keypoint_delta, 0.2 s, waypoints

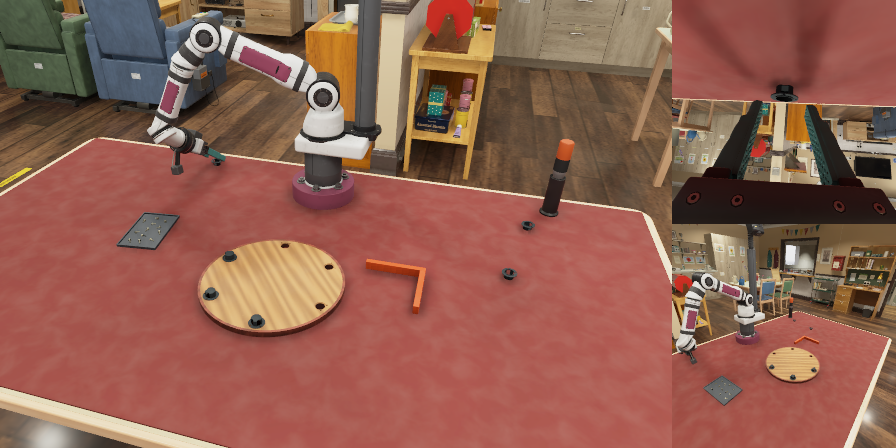R -359 690 1446, 34 62 71, -90 0 43, 48. Camera 724, 1 54 84, 100 -1 0

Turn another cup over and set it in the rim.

R502512500500500500500500500
